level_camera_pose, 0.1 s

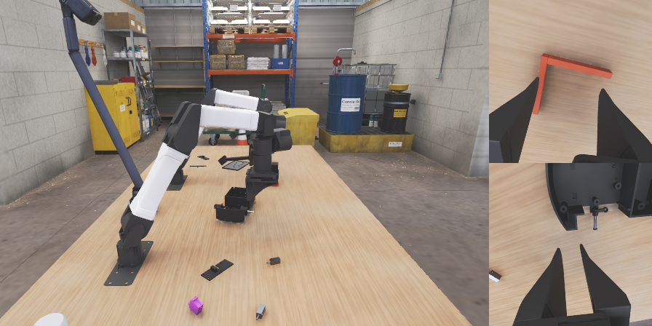R 13 395 915, 2 100 1, 14 -1 99, 24. L 24 393 1305, -8 100 0, -3 -1 100, 75. Camera 498, 0 30 96, 100 1 0
R503599479502600501514499599024 L506598576492600500497499600075

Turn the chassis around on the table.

R499599488502600501516499599024
